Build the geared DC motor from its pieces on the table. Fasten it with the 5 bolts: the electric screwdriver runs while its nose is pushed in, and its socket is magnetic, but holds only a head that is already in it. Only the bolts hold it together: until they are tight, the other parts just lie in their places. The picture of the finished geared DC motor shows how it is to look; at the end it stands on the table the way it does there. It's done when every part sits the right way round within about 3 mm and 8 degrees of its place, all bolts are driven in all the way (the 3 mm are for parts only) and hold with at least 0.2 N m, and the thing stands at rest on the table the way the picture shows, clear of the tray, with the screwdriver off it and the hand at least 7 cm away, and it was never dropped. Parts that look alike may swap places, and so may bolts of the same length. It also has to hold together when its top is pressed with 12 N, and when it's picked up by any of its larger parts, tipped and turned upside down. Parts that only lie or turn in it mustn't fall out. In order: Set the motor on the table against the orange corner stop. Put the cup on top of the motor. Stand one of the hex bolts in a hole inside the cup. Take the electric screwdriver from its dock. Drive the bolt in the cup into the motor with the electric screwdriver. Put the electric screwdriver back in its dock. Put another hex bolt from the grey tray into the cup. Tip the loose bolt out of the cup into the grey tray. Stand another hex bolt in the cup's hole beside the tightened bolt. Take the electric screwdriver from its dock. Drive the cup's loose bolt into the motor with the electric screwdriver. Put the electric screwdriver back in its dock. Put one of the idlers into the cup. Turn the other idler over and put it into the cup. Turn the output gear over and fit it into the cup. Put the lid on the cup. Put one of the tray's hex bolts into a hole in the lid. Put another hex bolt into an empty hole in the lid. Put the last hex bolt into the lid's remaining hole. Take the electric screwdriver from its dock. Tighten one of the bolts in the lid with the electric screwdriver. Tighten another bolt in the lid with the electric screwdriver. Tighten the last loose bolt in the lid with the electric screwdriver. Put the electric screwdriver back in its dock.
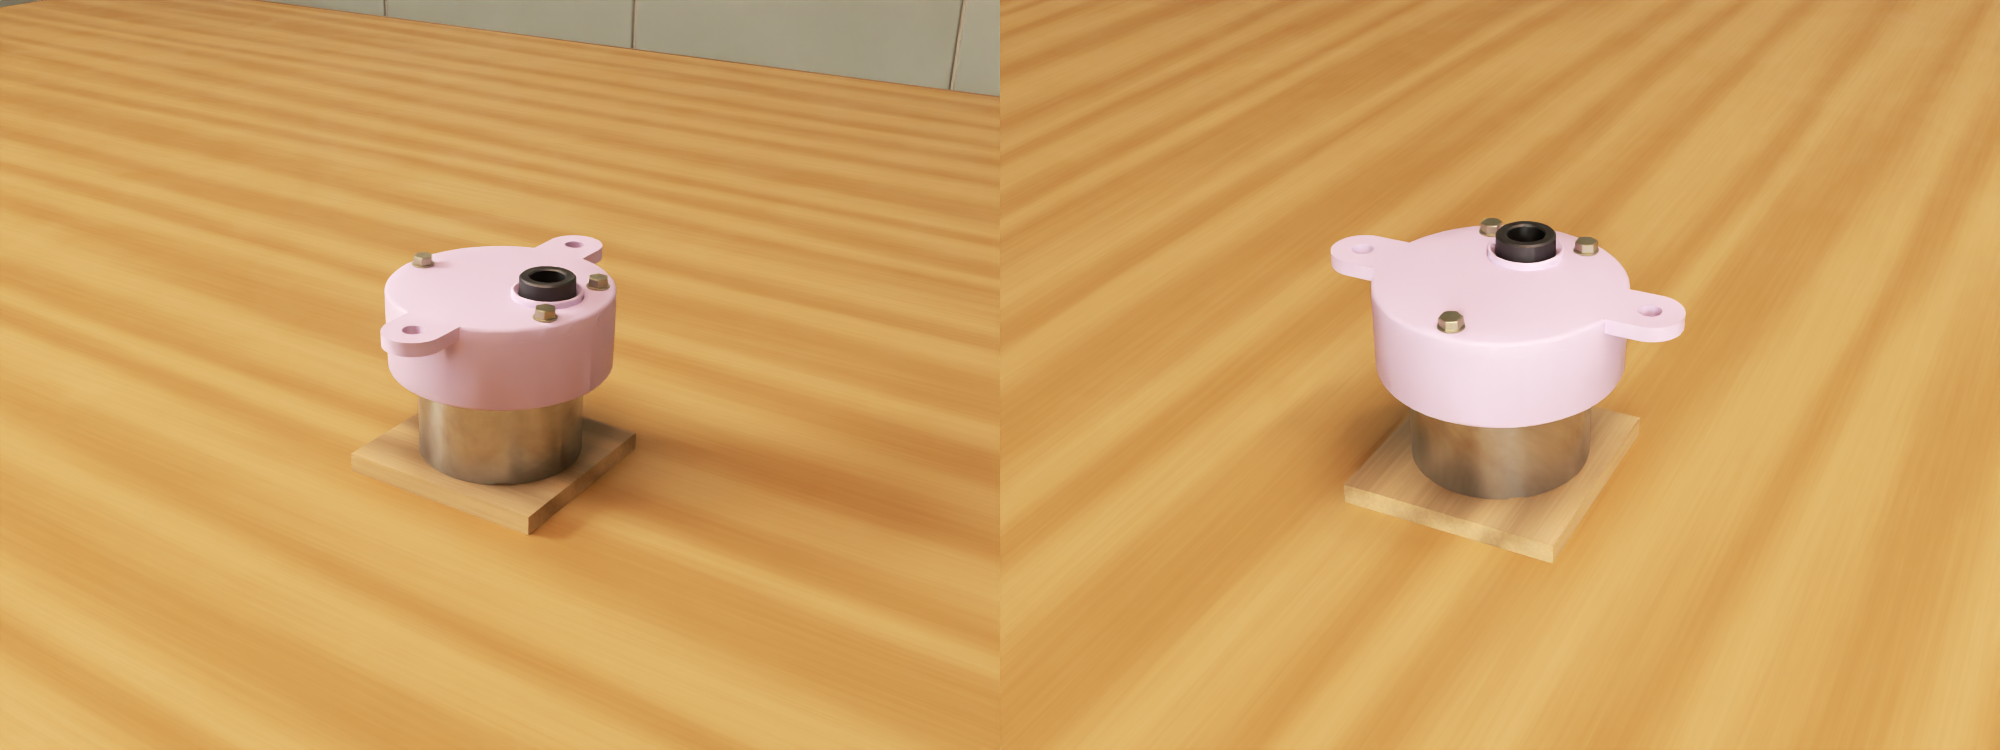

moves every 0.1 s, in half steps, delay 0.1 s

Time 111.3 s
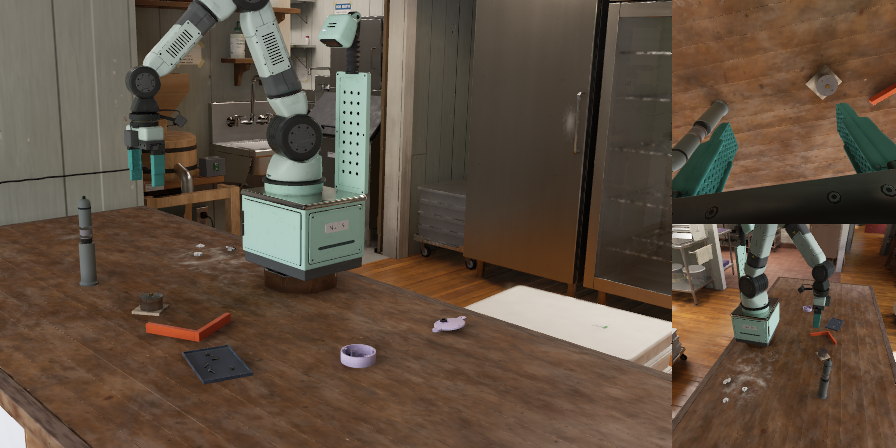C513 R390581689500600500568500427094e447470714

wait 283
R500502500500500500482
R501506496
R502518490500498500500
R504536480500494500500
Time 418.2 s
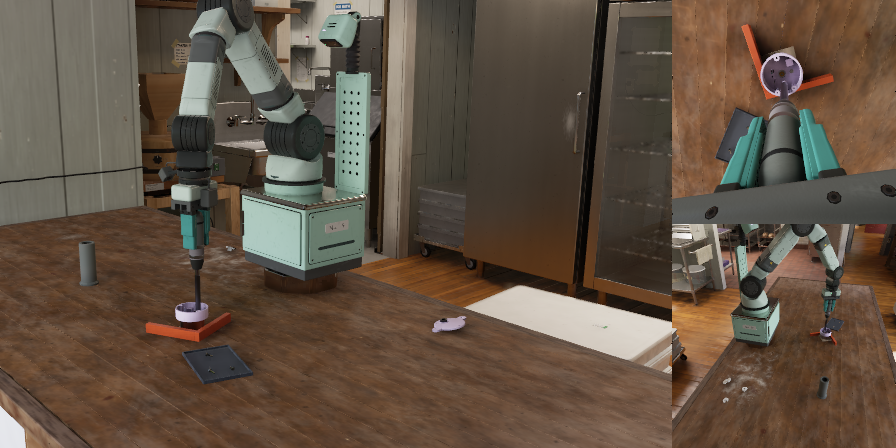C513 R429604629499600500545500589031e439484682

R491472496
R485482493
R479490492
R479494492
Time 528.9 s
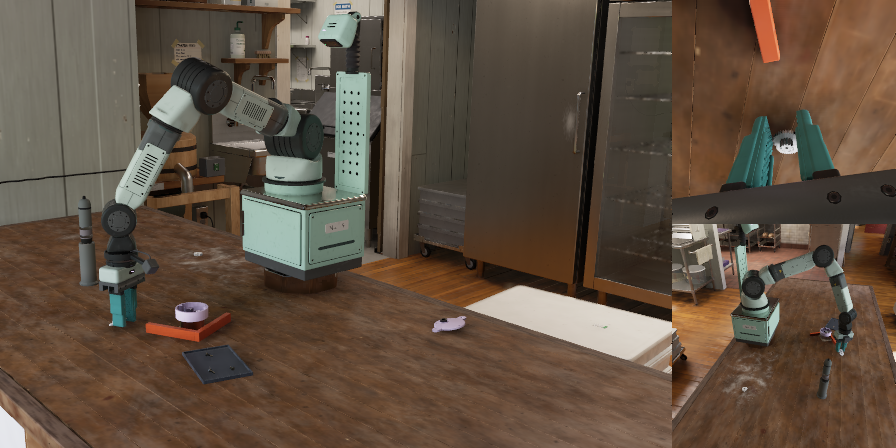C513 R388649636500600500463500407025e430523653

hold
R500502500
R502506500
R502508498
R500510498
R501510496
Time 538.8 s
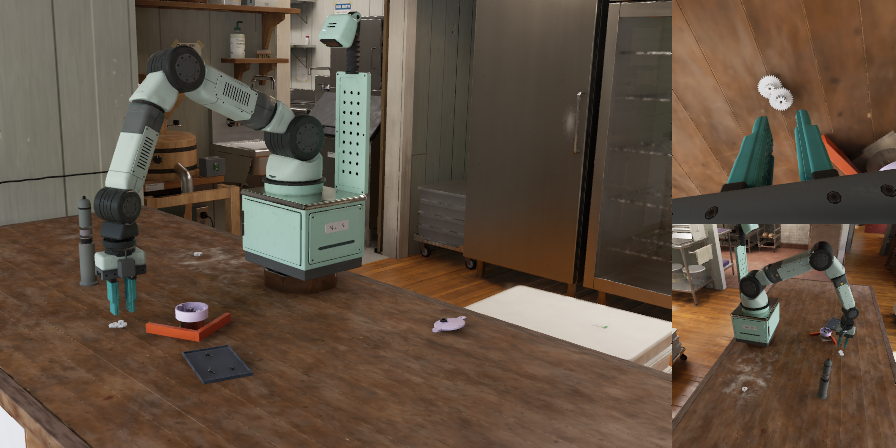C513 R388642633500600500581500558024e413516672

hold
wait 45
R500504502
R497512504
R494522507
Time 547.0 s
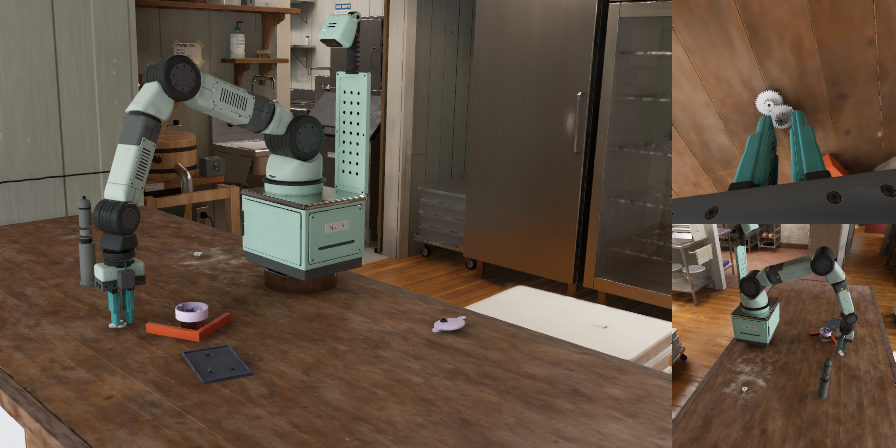C513 R387649635500600500581500559017e410520671

R500506500
R500504498
R500504498
R500506500
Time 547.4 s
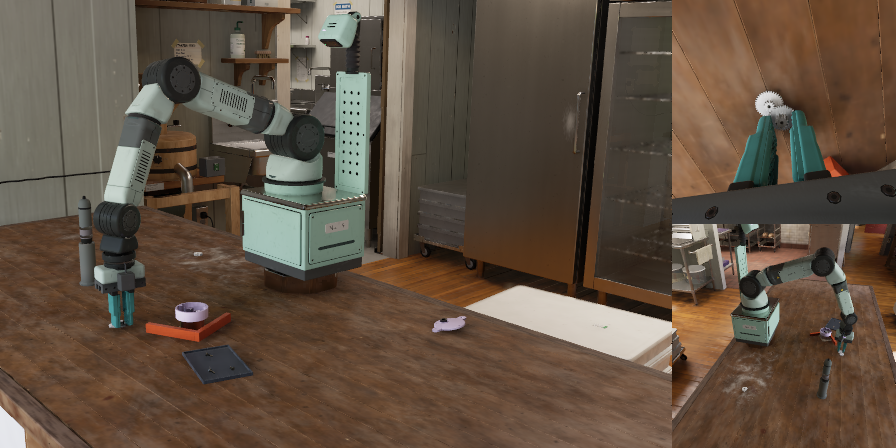C513 R387650635500600500581500559017e410521671

R500506500
R500500500
hold
hold
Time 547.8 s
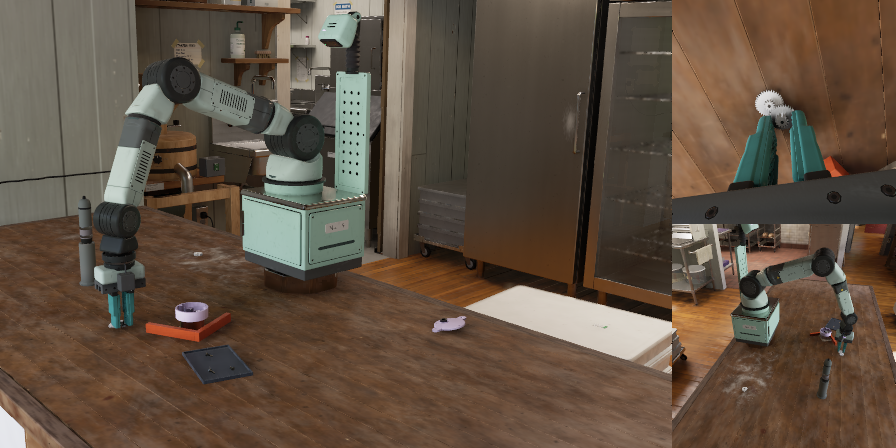C513 R387650634500600500581500559017e410522670

hold
hold
hold
R500500502500500500483
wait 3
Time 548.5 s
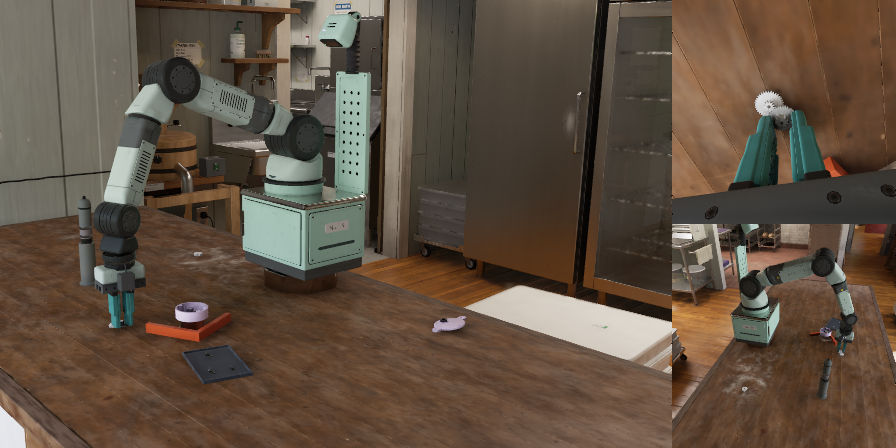C513 R387650635500600500581500559017e410521670

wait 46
R500498500
R500494500
R502478498
R507454497500502500500
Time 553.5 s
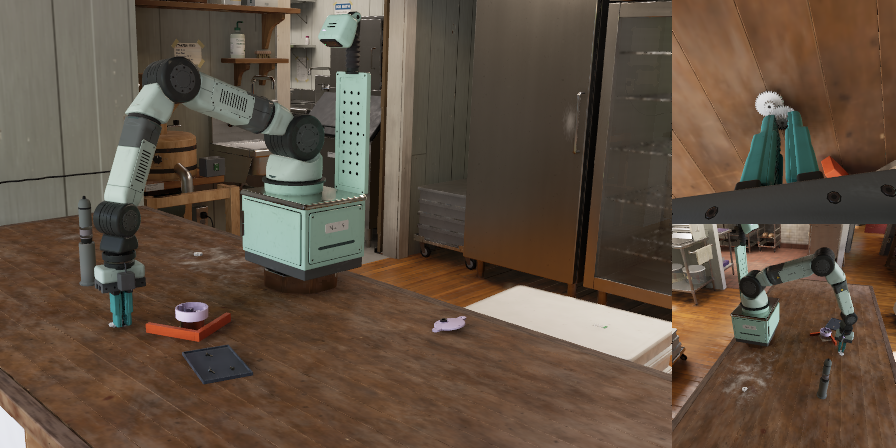C513 R387649635500600500581500559011e410521671

R517436495500508500500
R537426491500516498500
R556430485500520498500
R571440480500522498500
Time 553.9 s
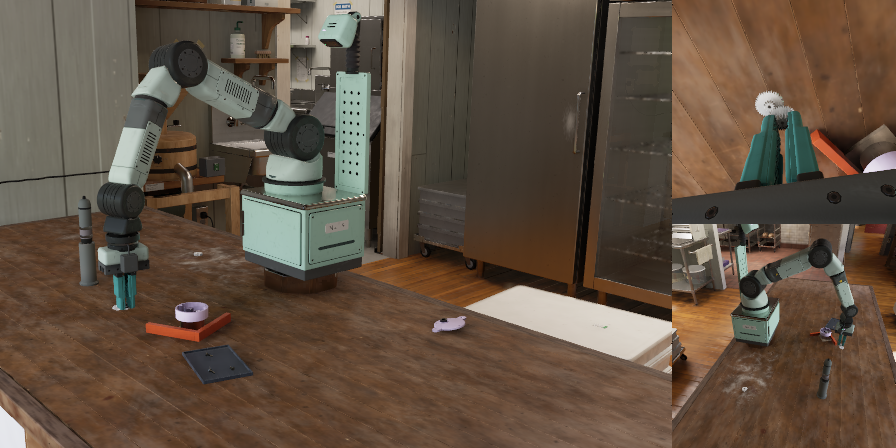C513 R391637634500600500584500554011e415511673

R580460480500518498500
R586470477
R588482477500498500500
R593490476500490500500
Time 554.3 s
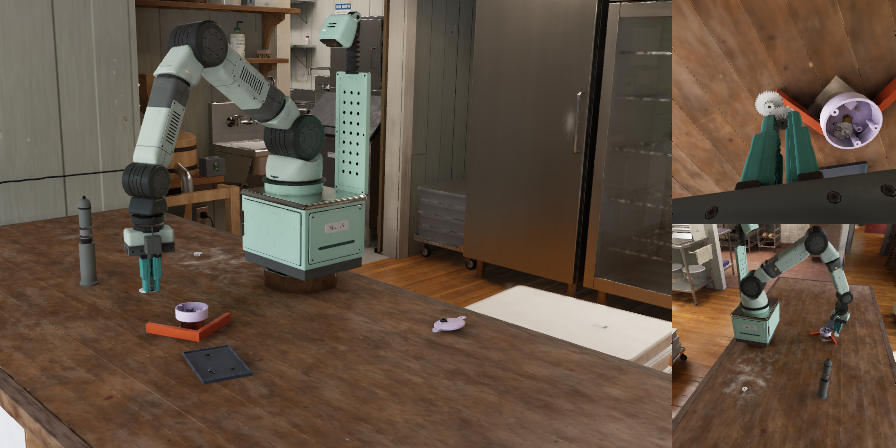C513 R407628629501600500590500544011e427501670

R582504478500488498500
R567520481498488498500
R543532488498490498500
R524534495500492500500
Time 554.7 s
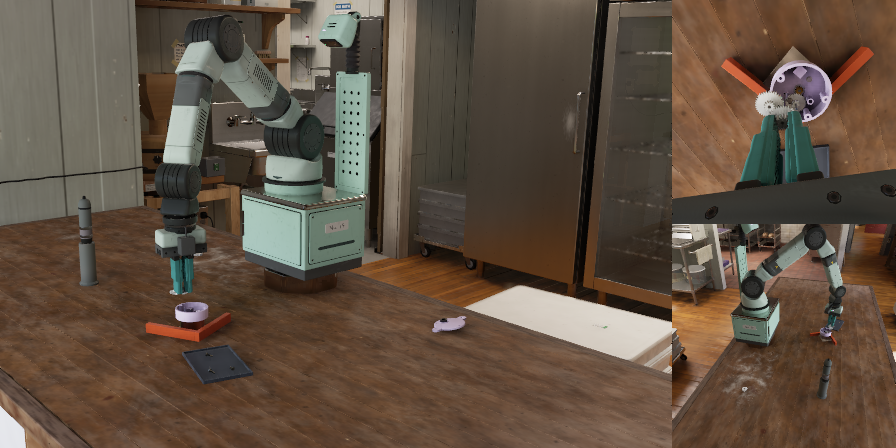C513 R422627625501600500587499549011e435499665

R506524499500496500500
R500514500
hold
R500502500
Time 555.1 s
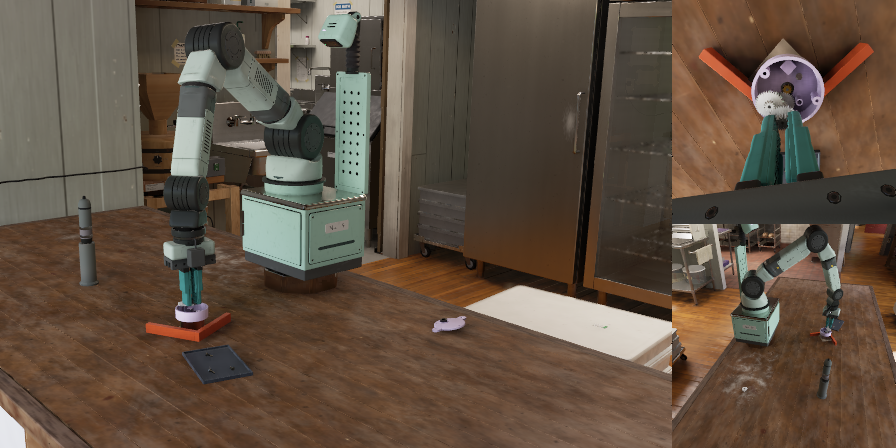C513 R427634624502600499584499553011e436503662

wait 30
R500502500
R500508502
R500508502
hold
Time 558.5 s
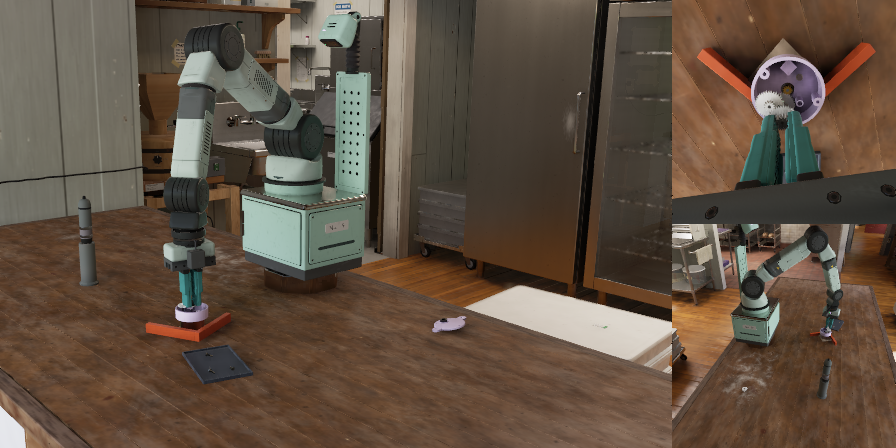C513 R427634624502600499585499553011e436504662

hold
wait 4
R502500500500500502500
hold
hold
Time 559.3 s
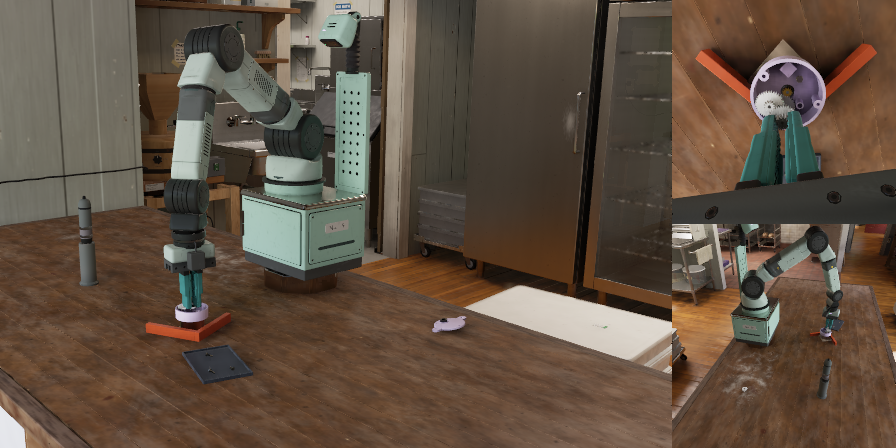C513 R427635624502600499585499553011e436504661

R500500500
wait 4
R500502500
R500506500
hold
hold
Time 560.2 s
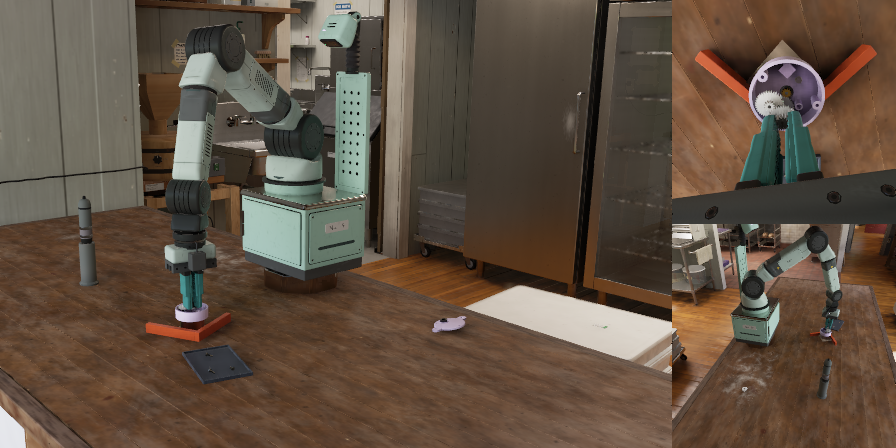C513 R427636624501600499585500553011e436504661

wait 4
R500504500
R500510500
R500512500
R500508500
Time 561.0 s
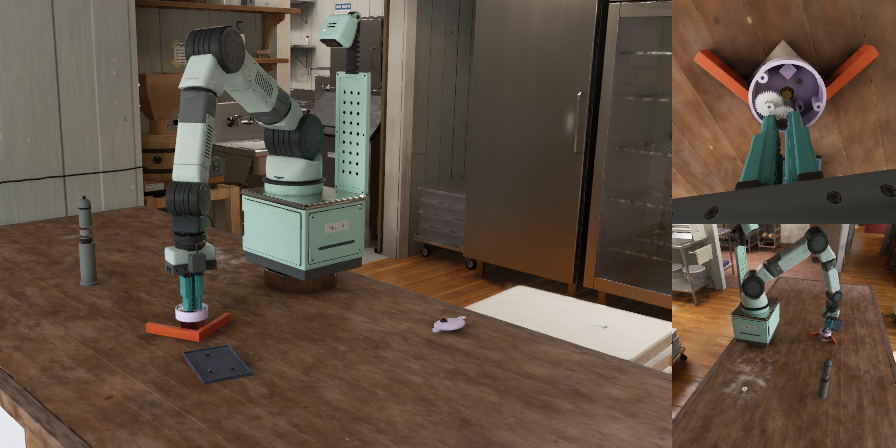C513 R427636624501600499585500553011e436505660

hold
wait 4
R500500500500500500515
R500500500500500500506
hold
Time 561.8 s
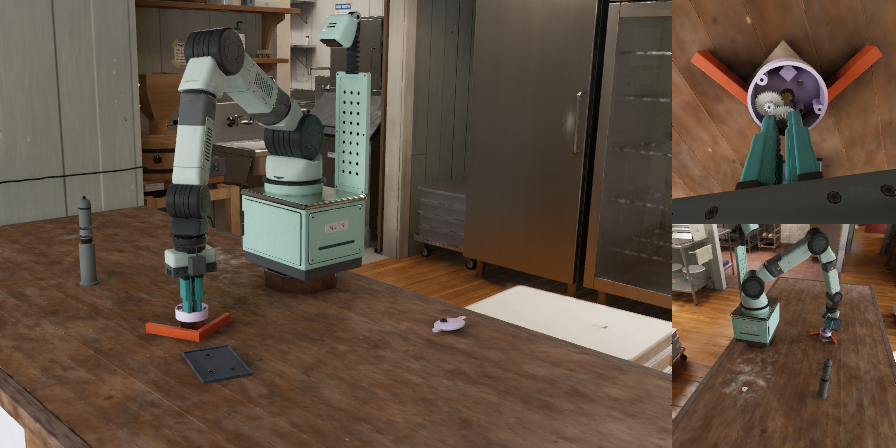C513 R427638624501600499585500553011e436506660

hold
hold
R500498500
R500492500
R503482496
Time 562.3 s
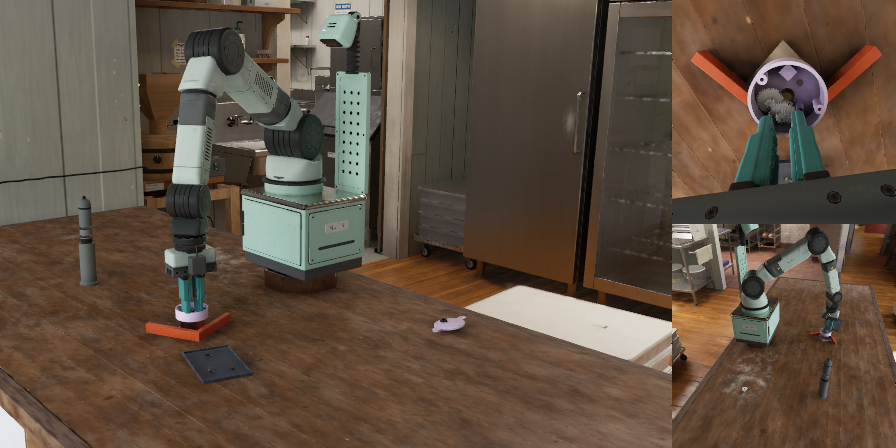C513 R427637624501600499585500553016e436505660

R506478491
R509480486
R509486486
R506490489500500498500
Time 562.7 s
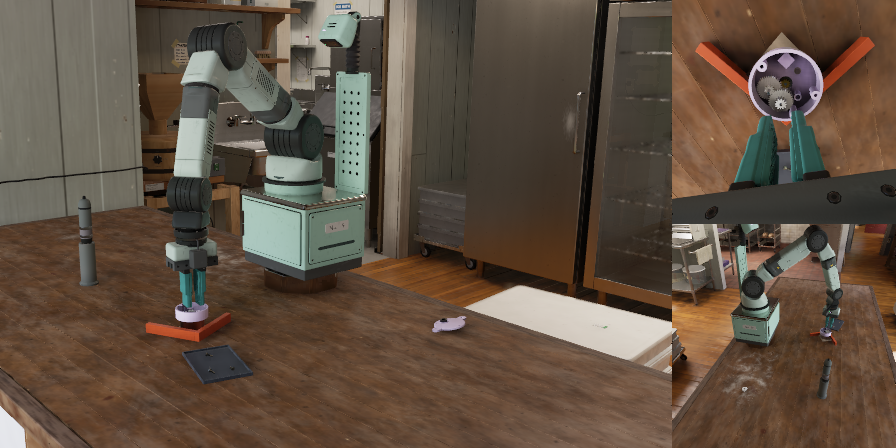C513 R428633622501600499584500554016e437503661

R503496495
hold
hold
R500500500
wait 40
R500496500
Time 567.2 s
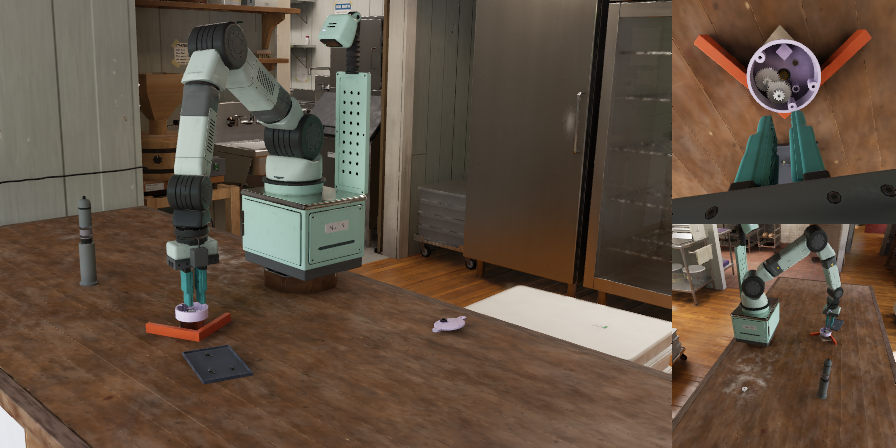C513 R429632621502600499584499553016e438503661

R500490500500500500523
R494478507504506503500
R486464520505512503500
R473462541509520504500
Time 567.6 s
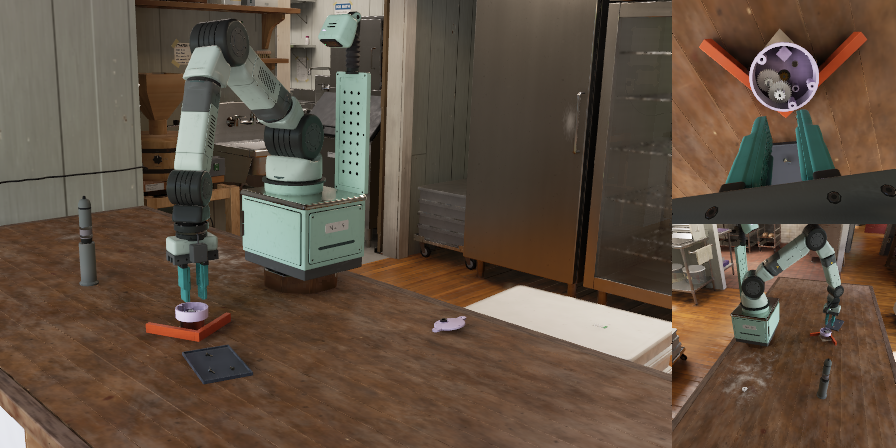C513 R428629622500600501586499551033e438501662

R461470570513526507500
R456482587515530507500
R455488593515532505500
R456496597515532505500
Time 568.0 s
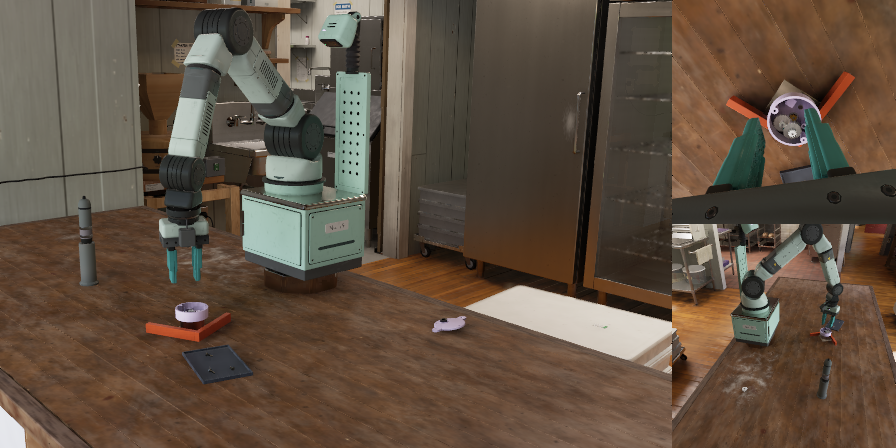C513 R420624637497600510594499534039e440495667

R462502598515532505500
R465504601518532504500
R468504598518532502500
R472506596516530501500
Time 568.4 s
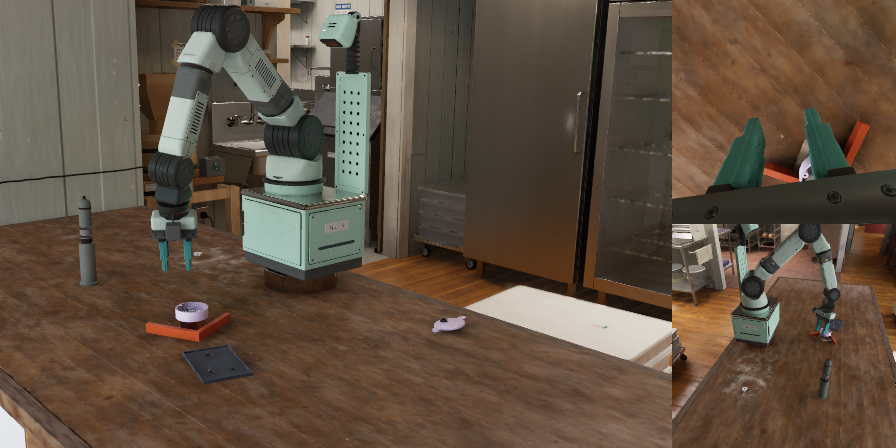C513 R413624656498598520599499513039e437493671

R475510603516532501500
R477510601516532499500
R479506602517530497500
R483506603517532497500
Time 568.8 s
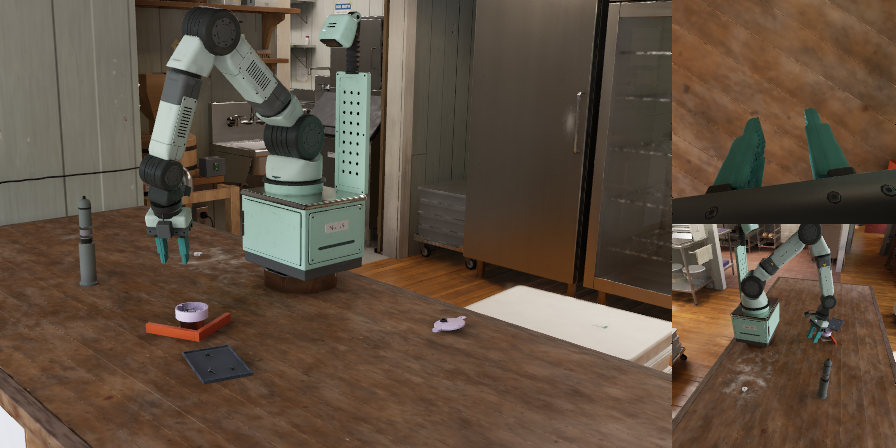C513 R407626679505595532599499488039e432494674

R488508598517532497500
R488508598517530497500
R490508600515530495500
R491510602516532493500
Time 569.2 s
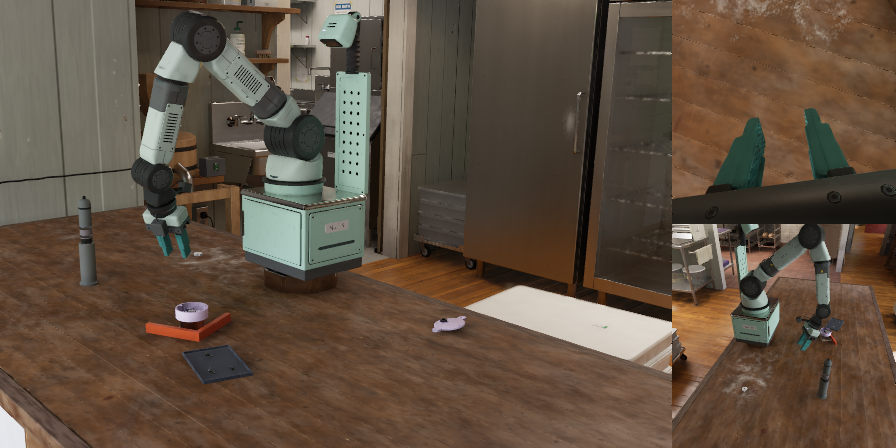C513 R404627700515590541594500465039e424497678

R491510602516532493500
R490510600514532493500
R490510600514532493500
R490512598514530491500
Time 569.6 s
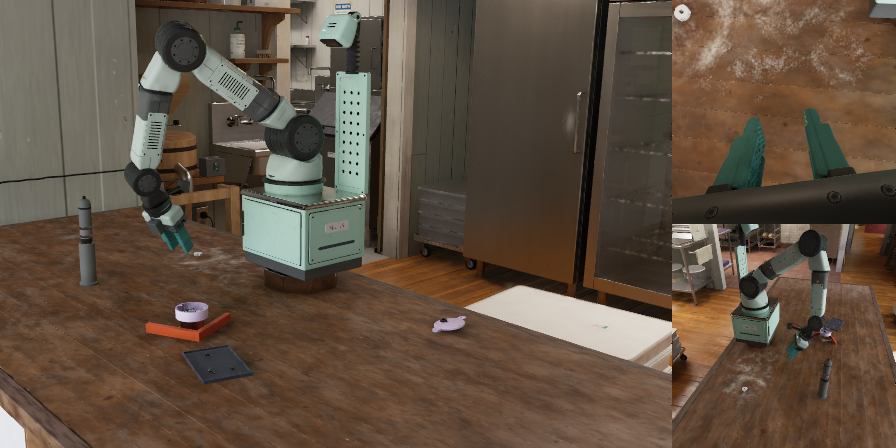C513 R403629719529585544585499447039e413502685

R492510598514530491500
R495510597512532490500
R494510599511532488500
R495512597511530488500
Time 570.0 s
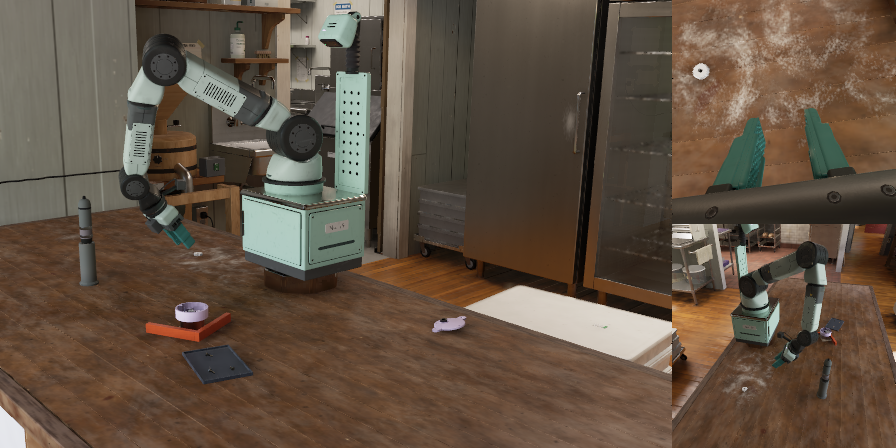C513 R401632742547577543568500427039e401510695

R496514599511530488500
R501518596511530488500
R504520593509532487500
R505522587507532487500
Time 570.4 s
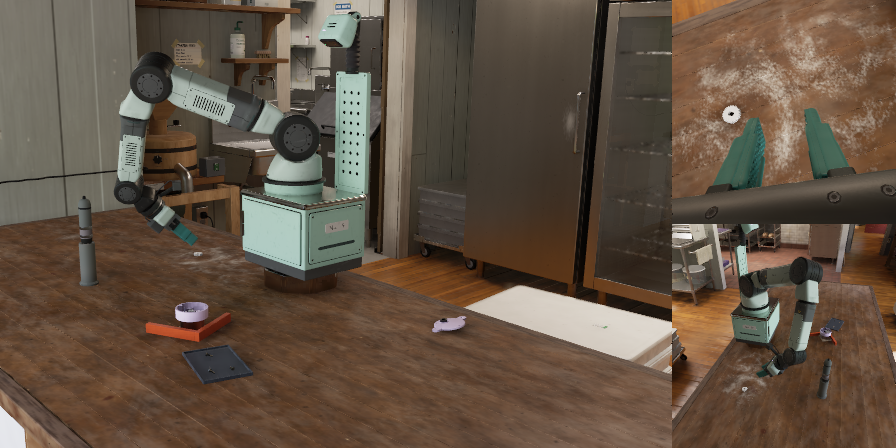C513 R401635763563569536550500413039e391521710

R505526587507530485500
R505530577507526487500
R506536562504524489500
R504536540504518493500
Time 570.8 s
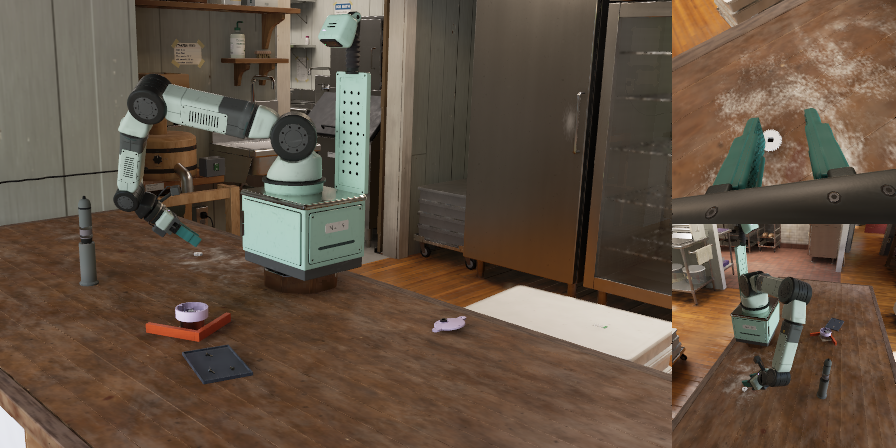C513 R402640778574562525532500405039e385535727

R504532519501512494500
R503522507501506496500
R502512502
hold
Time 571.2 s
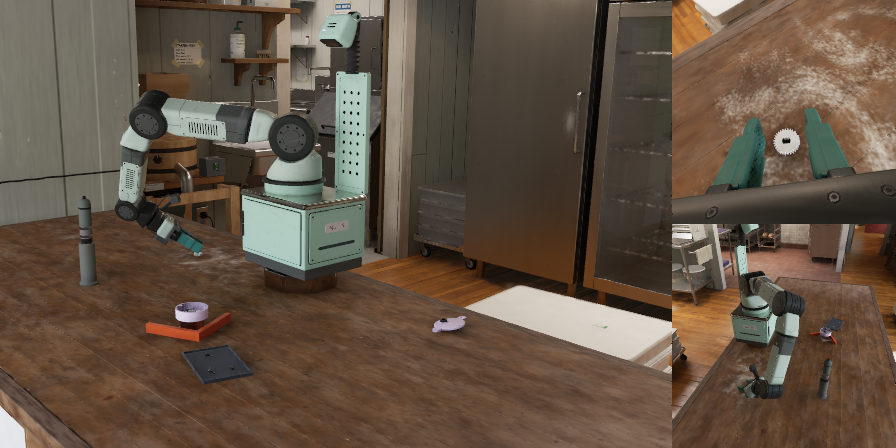C513 R403646784580557518522500403039e384545735

R500502500
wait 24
R500502500
R500506502
R500510502
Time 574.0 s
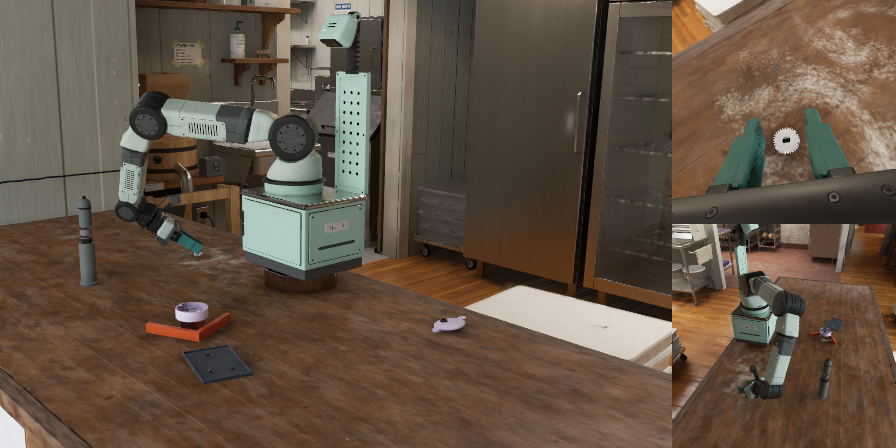C513 R403647784580558518523500403039e384546735

R500508500
R500506500
R500506500
R500506500
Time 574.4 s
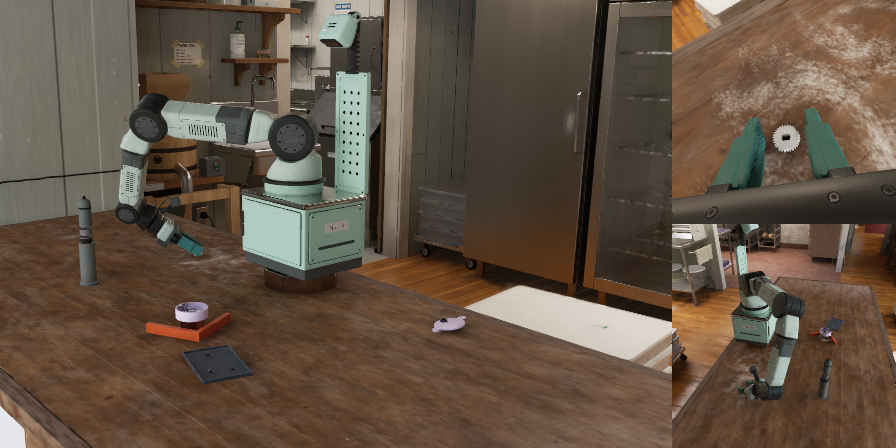C513 R403648784580558518523500403039e384547736

R500500500
hold
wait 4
R500500500500500500497
hold
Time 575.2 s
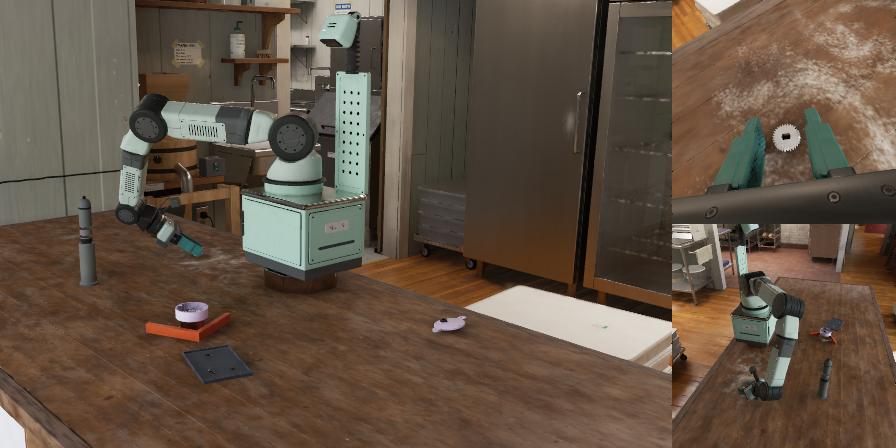C513 R403649784580558518523500403040e384548736

hold
R500500500500500500497
hold
R500500500500500500497
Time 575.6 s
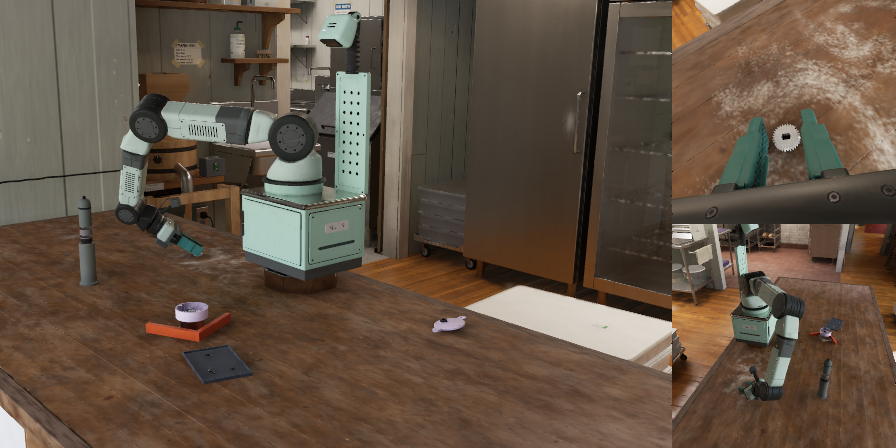C513 R403649784580558518523500403033e384548736

hold
R500500500500500500497
hold
R500500500500500500497
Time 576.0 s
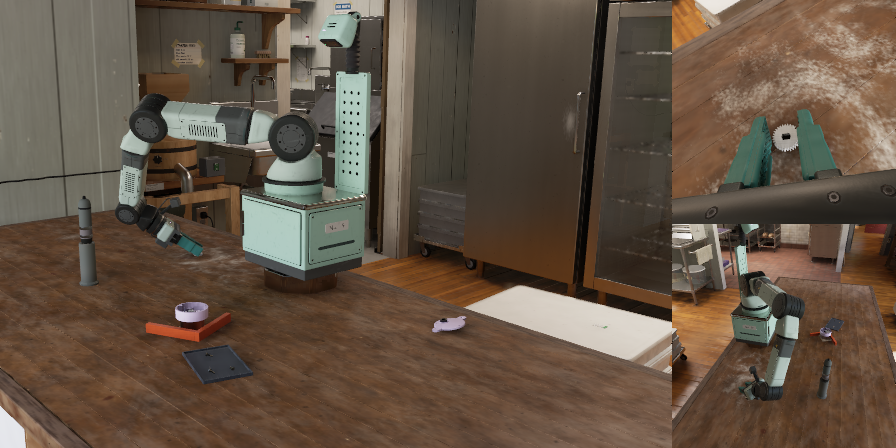C513 R403649784580558518523500403027e384548736

hold
R500500500500500500497
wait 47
R500496500
R500490498
R500474488499502504500
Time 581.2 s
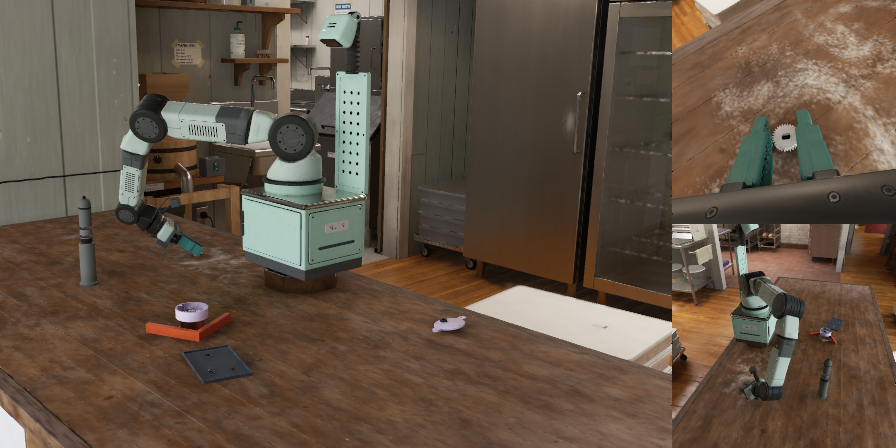C513 R403648784580558518523500403025e384547736

R499456473498504508500
R499452445498508512500
R499460414497510516500
R503470396496512518500
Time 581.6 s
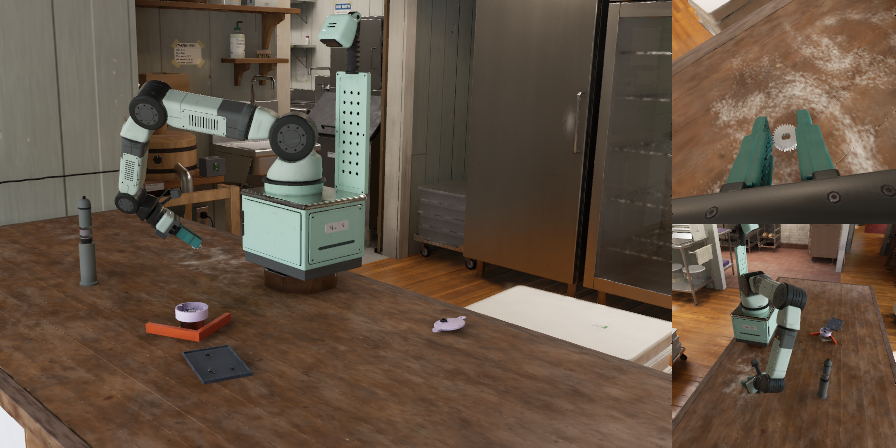C513 R403641778577562516520500402025e385537732

R505478395496512518500
R505486395497512516500
R506490393498512518500
R506492393498512518500
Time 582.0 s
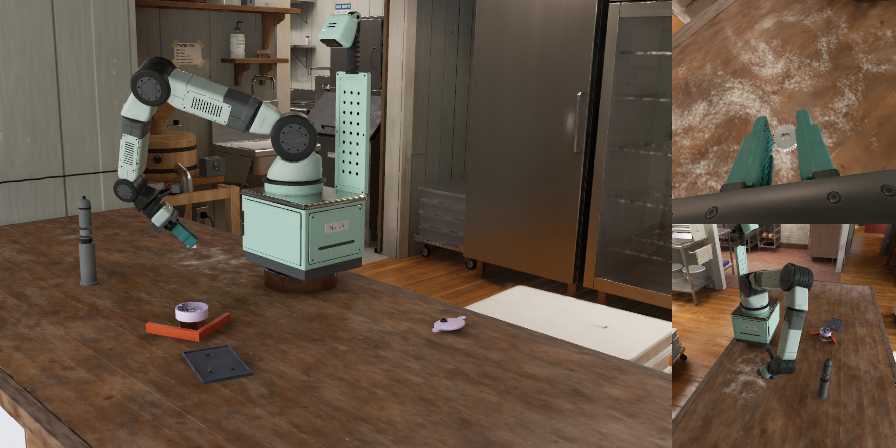C513 R404636756570571508512500401025e389522723

R507496393498512518500
R505500395498512518500
R502500392498512518500
R497498393498512518500
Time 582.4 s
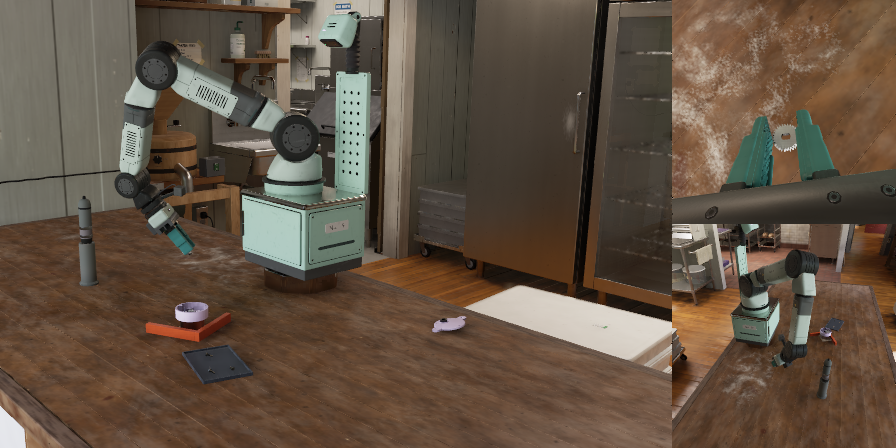C513 R405635734560580502503501400025e395513713

R493496393498512518500
R491496392500512518500
R489496394500512518500
R487498395500512518500
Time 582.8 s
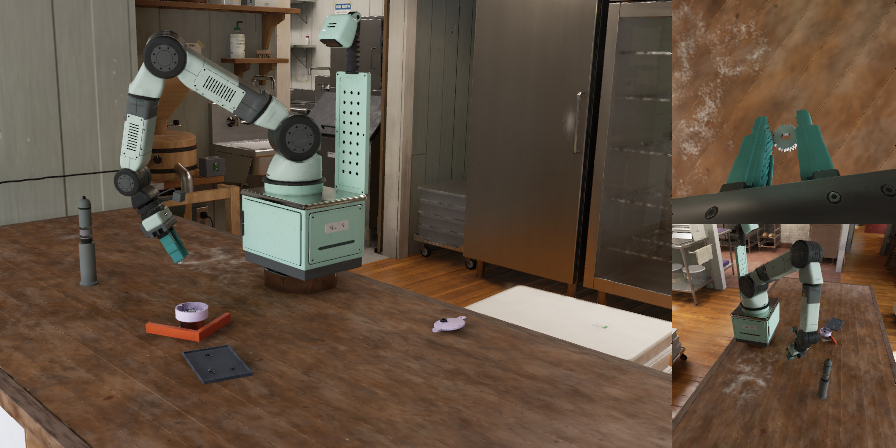C513 R403635711548587498494500400025e401506703

R483500394500512518500
R481500392500512518500
R485500393501512516500
R489500394503512517500
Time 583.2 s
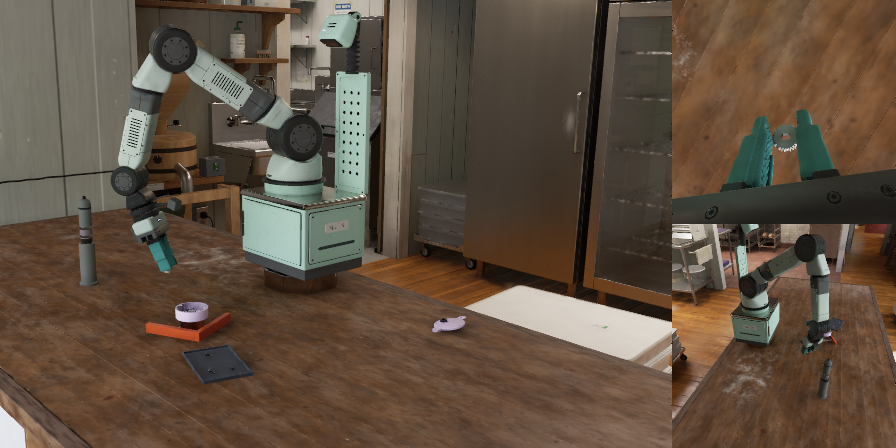C513 R401634692538592495487500401025e407503692

R493500396502510519500
R497500393502510519500
R499502396504512519500
R501506396504512519500
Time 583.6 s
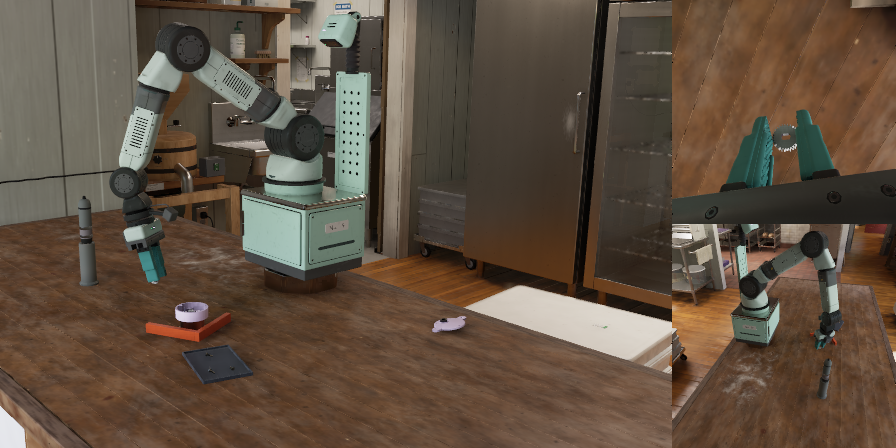C513 R398634667524597495478500402025e416503680

R502508398505512517500
R504514401505512517500
R507518405505510517500
R507526418503508515500
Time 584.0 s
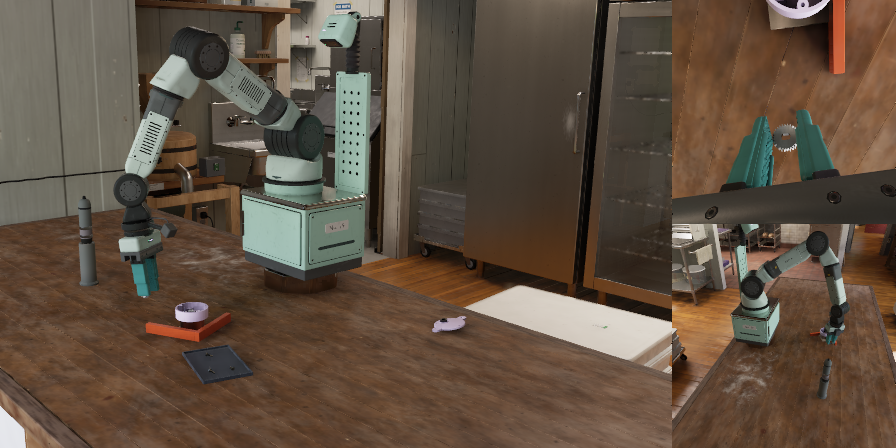C513 R399636645511599497469500405025e428507664

R506532432503508513500
R504536460504508511500
R504534480
R498522498
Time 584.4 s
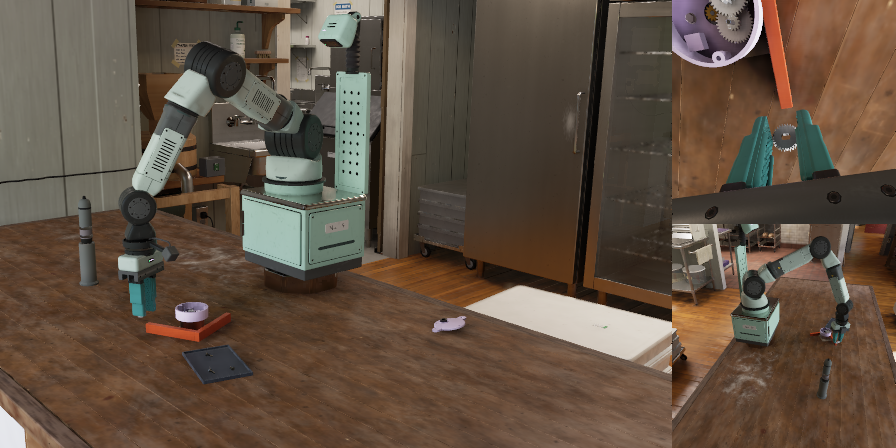C513 R400643631501600500464500407025e438515652

R498512500
R500504500500500502500
hold
R500500500
